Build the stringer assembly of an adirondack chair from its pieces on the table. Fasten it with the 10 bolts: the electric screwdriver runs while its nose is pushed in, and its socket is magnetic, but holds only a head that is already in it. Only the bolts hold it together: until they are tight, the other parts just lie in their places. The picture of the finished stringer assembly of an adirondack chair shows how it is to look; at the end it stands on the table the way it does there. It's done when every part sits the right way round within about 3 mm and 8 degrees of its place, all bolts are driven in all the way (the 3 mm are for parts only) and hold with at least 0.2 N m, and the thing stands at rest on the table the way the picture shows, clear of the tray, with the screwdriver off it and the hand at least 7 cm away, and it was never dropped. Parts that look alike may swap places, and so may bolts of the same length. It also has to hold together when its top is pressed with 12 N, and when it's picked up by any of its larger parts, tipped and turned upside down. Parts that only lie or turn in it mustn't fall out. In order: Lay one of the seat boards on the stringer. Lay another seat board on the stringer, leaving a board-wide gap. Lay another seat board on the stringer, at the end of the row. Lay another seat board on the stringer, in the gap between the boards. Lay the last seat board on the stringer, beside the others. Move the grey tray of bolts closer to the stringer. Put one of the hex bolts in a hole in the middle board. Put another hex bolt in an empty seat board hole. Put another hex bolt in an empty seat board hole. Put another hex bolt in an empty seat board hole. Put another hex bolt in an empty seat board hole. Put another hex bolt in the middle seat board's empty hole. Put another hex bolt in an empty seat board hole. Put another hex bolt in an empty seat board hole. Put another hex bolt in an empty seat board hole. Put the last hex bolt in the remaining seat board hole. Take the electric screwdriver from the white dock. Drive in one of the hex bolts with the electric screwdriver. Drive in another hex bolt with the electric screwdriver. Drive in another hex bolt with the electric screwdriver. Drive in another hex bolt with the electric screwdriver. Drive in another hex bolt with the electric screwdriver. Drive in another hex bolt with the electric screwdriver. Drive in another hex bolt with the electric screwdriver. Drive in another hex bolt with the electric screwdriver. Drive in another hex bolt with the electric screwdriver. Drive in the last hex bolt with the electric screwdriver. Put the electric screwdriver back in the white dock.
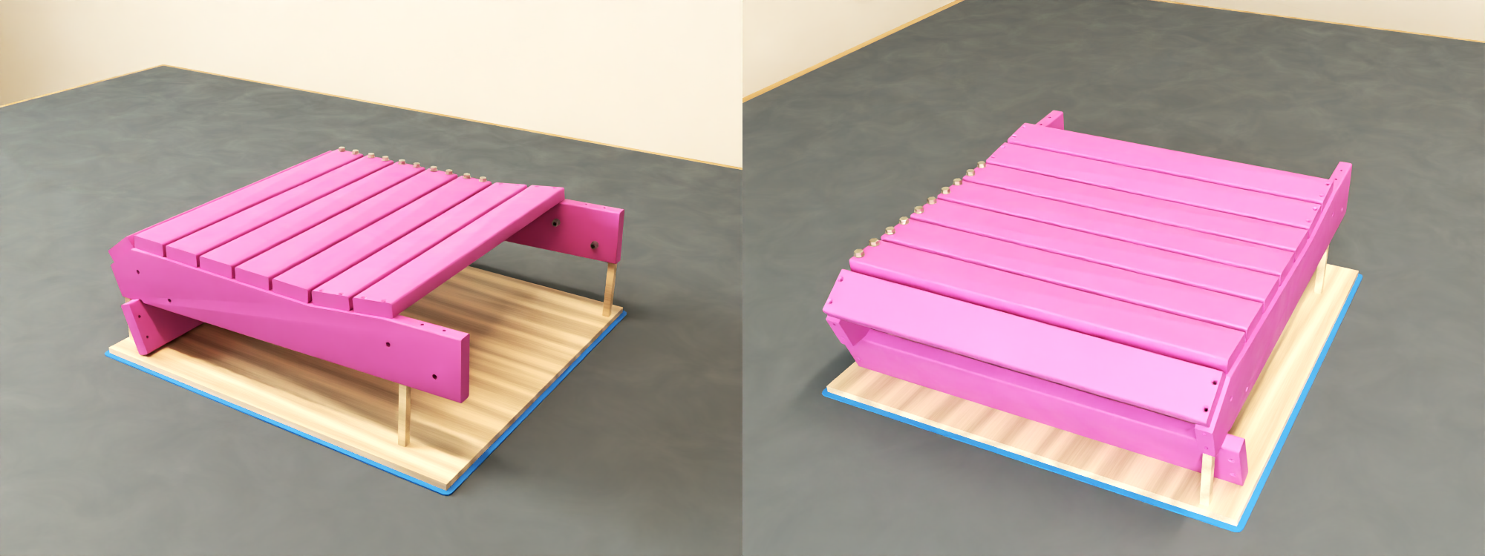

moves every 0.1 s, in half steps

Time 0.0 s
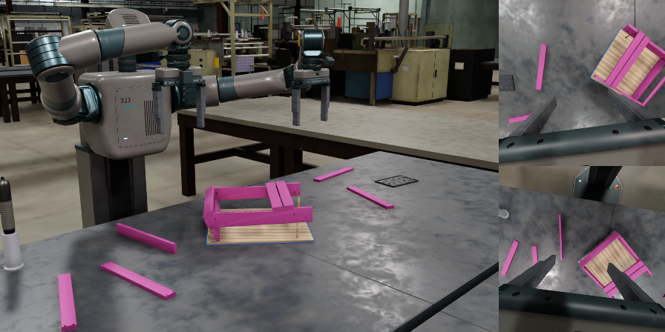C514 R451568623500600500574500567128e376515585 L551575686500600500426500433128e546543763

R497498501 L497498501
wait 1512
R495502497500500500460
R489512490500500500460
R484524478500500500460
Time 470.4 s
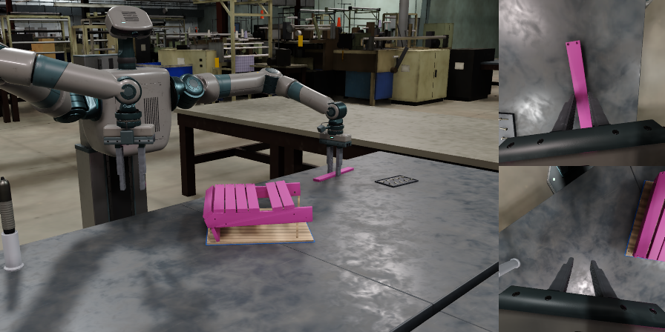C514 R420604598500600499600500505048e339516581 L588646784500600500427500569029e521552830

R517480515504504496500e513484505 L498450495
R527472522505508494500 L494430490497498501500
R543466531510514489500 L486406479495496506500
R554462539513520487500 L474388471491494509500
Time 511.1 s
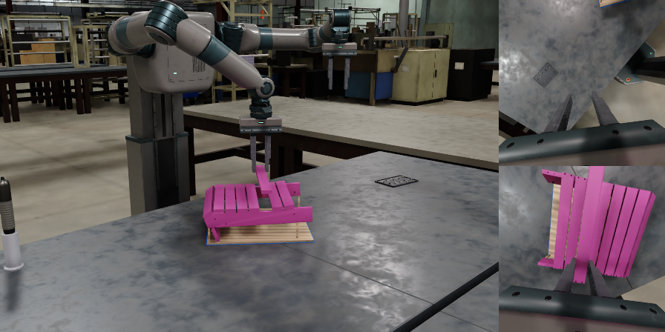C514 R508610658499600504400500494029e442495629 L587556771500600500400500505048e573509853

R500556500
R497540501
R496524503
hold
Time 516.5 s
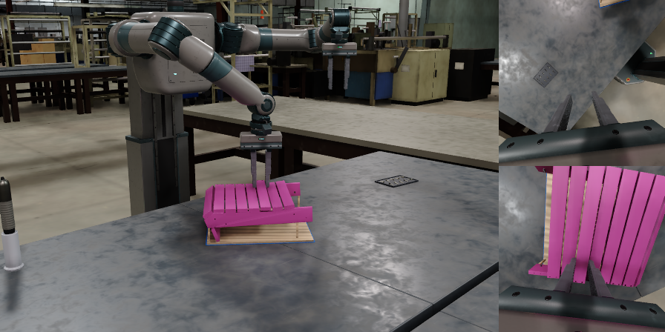C514 R509621658500600504400500495029e444504630 L587556771500600500400500505048e573509852

R496504500
hold
hold
hold
hold
R497498501
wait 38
R497496501
R498490499
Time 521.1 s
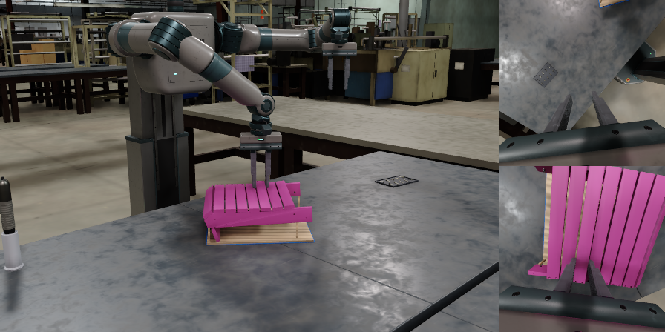C514 R508622658500600503400500495029e444504630 L587556771500600500400500505048e573509852

R498488499
hold
hold
hold
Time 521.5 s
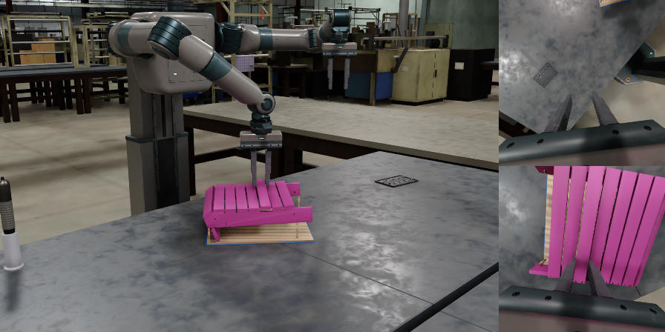C514 R509620658500600504400500495029e444503630 L587556771500600500400500505048e573509852

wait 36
R497500501
R497502501
R496504498
hold
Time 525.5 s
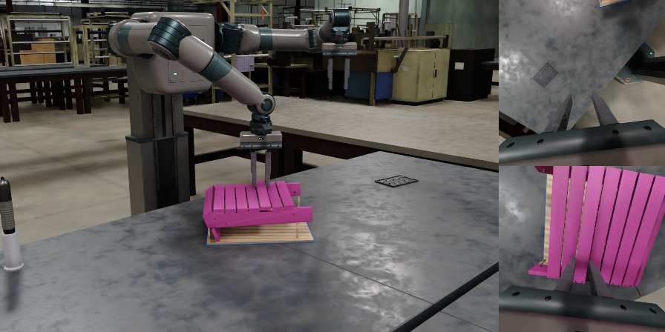C514 R508621658500600504400500495029e444504630 L587556771500600500400500505048e573509852

R496502498
hold
R497502501
hold
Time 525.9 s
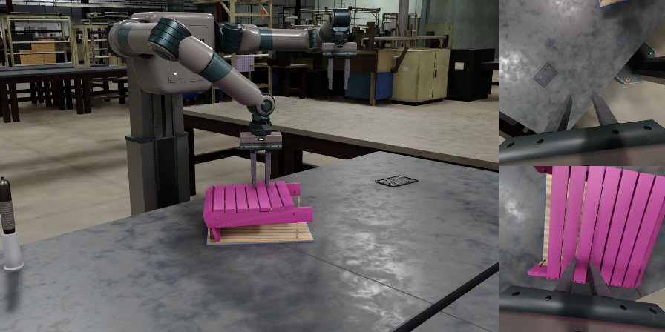C514 R508622658500600504400500495029e444504630 L587556771500600500400500505048e573509852

hold
R497500501
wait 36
R497498501
R497498501500500500514
R497498501500500500507
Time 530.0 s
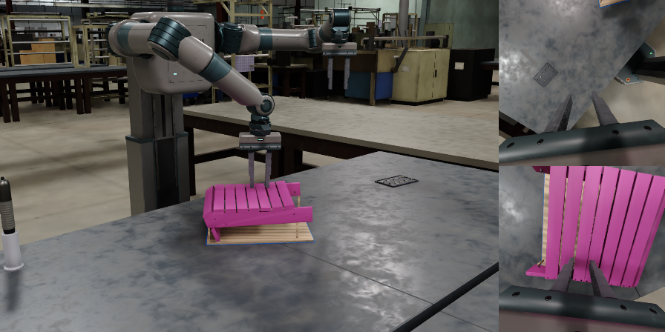C514 R508621658500600503400500496042e444504630 L587555771500600500400500505048e573509852

hold
hold
hold
hold
R499496497
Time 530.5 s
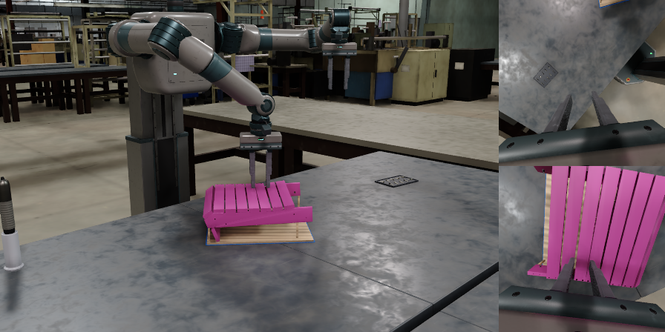C514 R508622658500600503400500495036e444504630 L587556771500600500400500505048e573509852

R499492493
R497490487
R497490483
R497492474
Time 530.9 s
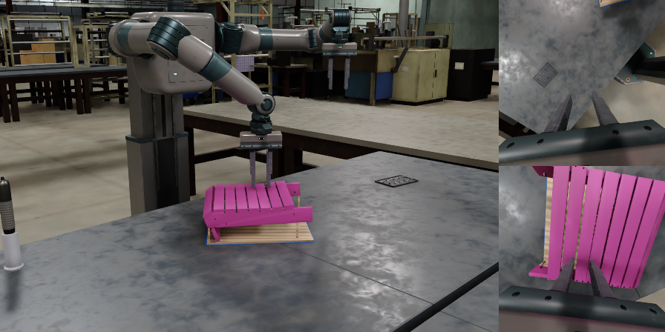C514 R509620656500600503400500495036e443504630 L587556771500600500400500505048e573509852

R498492456
R499494435500500500473
R501496413
R503498396
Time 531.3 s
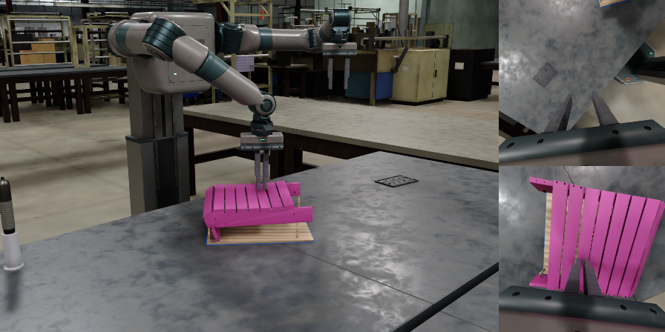C514 R509620646499600504400500495008e441504628 L587555771500600500400500505048e573509852

R502498385
R501498379
R499500378
R498502385
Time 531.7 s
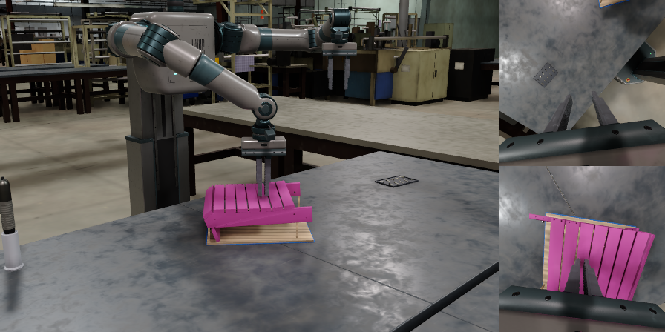C514 R510620628499600504400500495008e437508626 L587555771500600500400500505048e573509852

R502500394
R502500411
R503498432
R501498453
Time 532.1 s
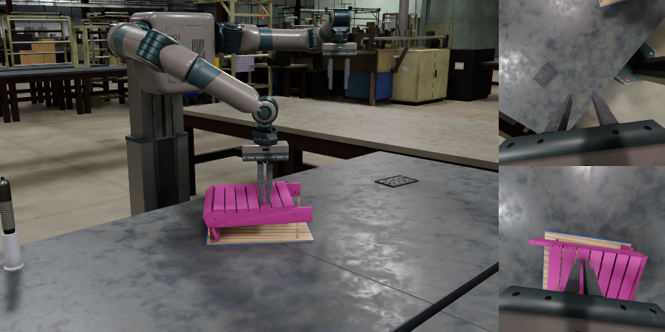C514 R511620614500600504400500495008e436512626 L587556771500600500400500505048e573509852

R499504475
R497508487
R497510496
R496510498
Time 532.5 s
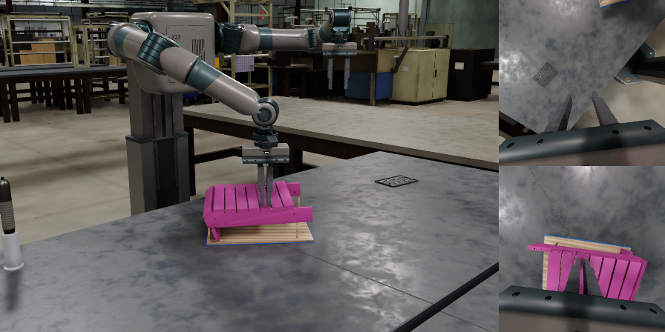C514 R511622612500600504400500495008e437514626 L587556771500600500400500505048e573509852

R496508498
hold
hold
hold
hold
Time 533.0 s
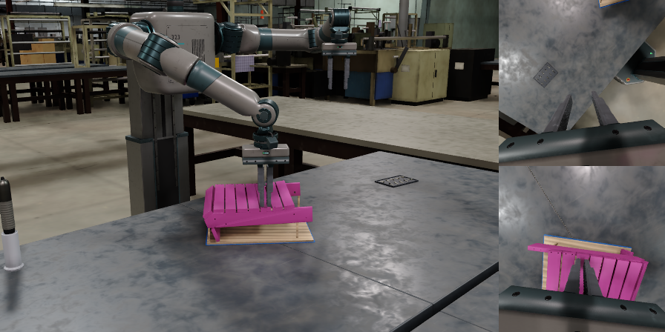C514 R511622612500600503400500495008e437514627 L587555771500600500400500505048e573509852

hold
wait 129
R497498501
R497492501501500498492
R495486509
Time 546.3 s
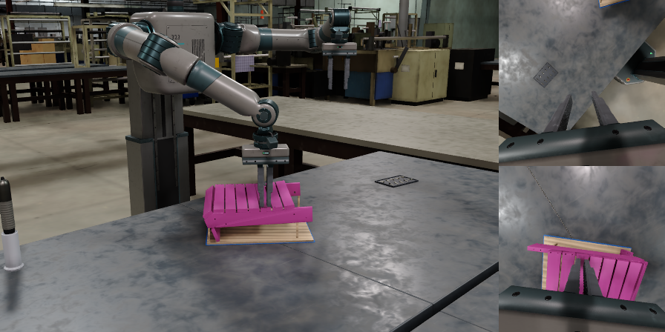C514 R511622612500600503400500495000e437514626 L587556771500600500400500505048e573509852

R495480518
R497480537
R498486557
R499494582e512478504
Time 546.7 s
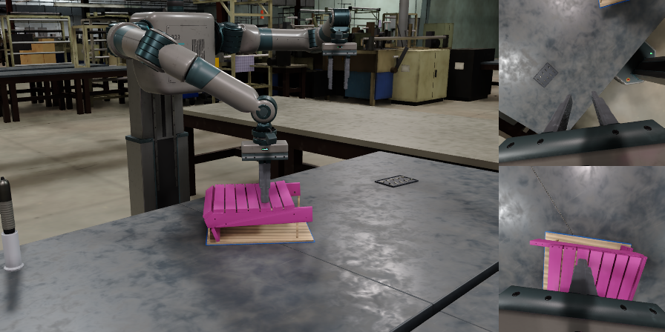C514 R510620616500600503400501495000e435511626 L587555771500600500400500505048e573509853

R497498599
R495498616
R489498624502500501500
R489496629
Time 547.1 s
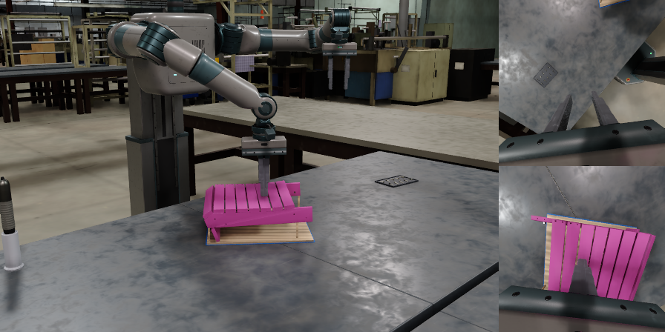C514 R510620632500600503400501495000e437507626 L587556771500600500400500505048e573510852

R487498628
R490498618
R490500605
R491504585
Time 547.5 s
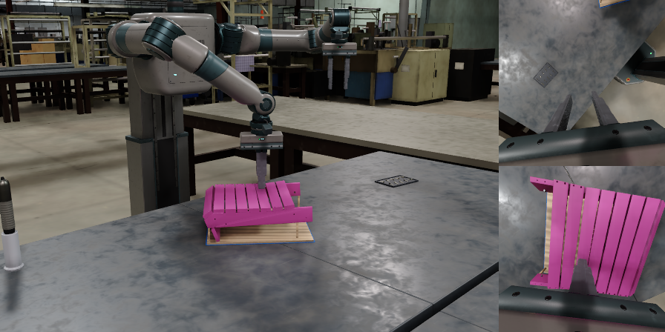C514 R509619650500600503400500495000e441504628 L587555771500600500400500505048e573510852

R491508563
R494510539
R494510521
R495510509
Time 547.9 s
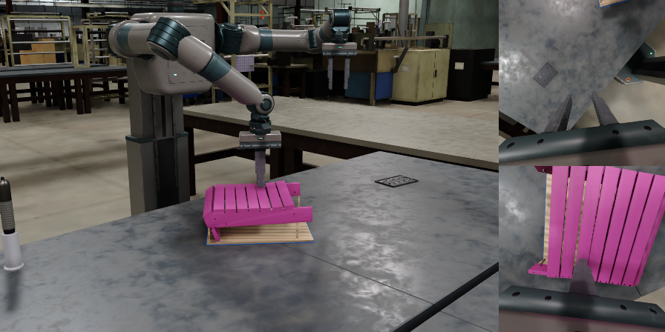C514 R508621658500600504400500495000e443504630 L587555771500600500400500505048e573510852

R495510502
hold
R496504500
hold
R498502499
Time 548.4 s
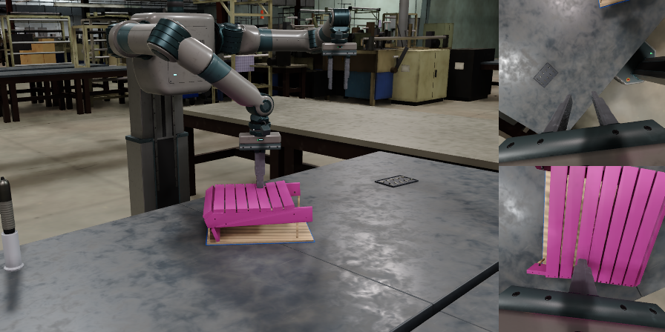C514 R508622659500600504400500495000e443505630 L587555771500600500400500505048e573510852

hold
R500500500
hold
hold
hold
hold
R500502500
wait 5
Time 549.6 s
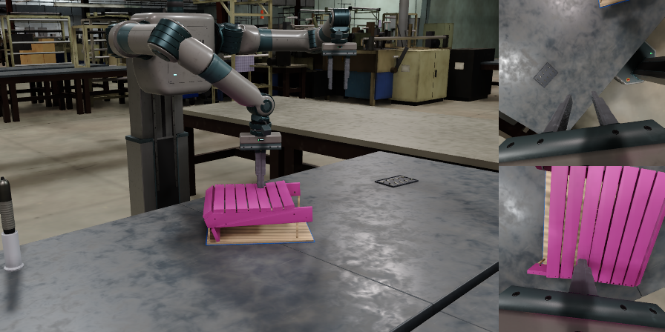C514 R508622659500600504400500496000e444505630 L587555771500600500400500505048e573510852

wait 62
R500500500
R501500498
hold
R503500499
hold
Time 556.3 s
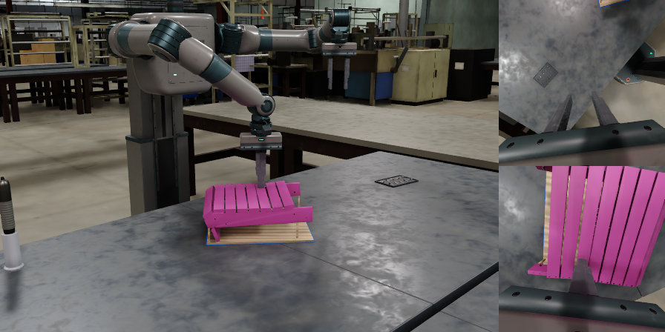C514 R509622659500600504400500496000e444505630 L587555771500600500400500505048e573510852

hold
hold
hold
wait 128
R497498501e507496504 L500500500500500500540
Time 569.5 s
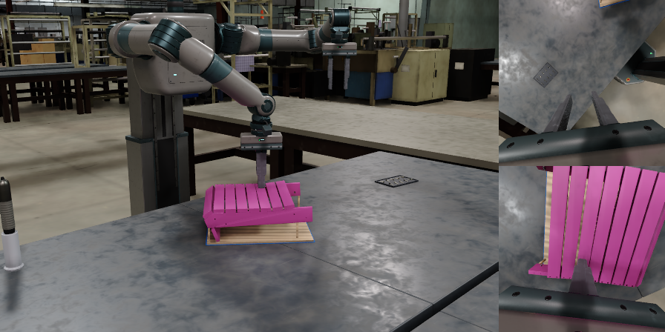C514 R509622659500600504400500495000e444505630 L587555771500600500400500505051e573510852

R498486499 L510506498500500500540
R496468498 L523514494500502500540
R492442494500496500500 L543524490500506500528
R481420488500490500500 L561534486500510500500
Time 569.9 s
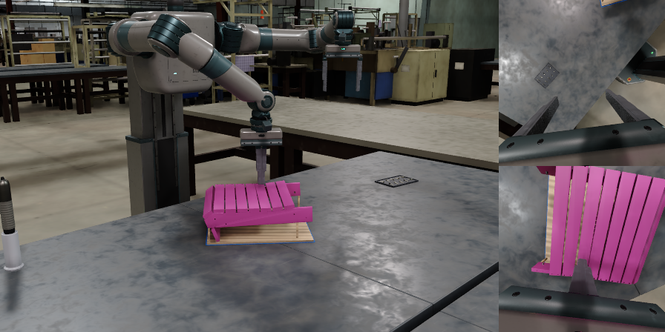C514 R509617658500600504400500495000e444502630 L591558770499600500400499506116e574509851

R463402479498482499500 L581544483500518500500
R446392468498472499500 L592556477499526497500
R428392461498464499500 L601566473499534497500
R413398454498458499500 L606574473499540497500
